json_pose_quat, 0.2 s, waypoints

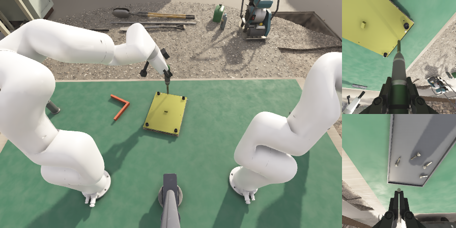R 397 -753 63, 37 -3 -93, 9 100 0, 2. L 553 9 203, 16 -43 -89, 93 36 0, 29. Camera -90 -1 795, 55 -1 -84, -2 -100 0
{"right": {"position": [0.397, -0.753, 0.063], "rotation": [0.190, 0.042, 0.981, -0.009], "gripper": 0.002}, "left": {"position": [0.553, 0.009, 0.203], "rotation": [0.195, 0.550, 0.801, -0.135], "gripper": 0.029}}

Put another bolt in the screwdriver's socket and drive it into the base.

{"right": {"position": [0.397, -0.753, 0.069], "rotation": [0.190, 0.047, 0.981, -0.009], "gripper": 0.000}, "left": {"position": [0.554, 0.010, 0.202], "rotation": [0.192, 0.556, 0.798, -0.134], "gripper": 0.000}}
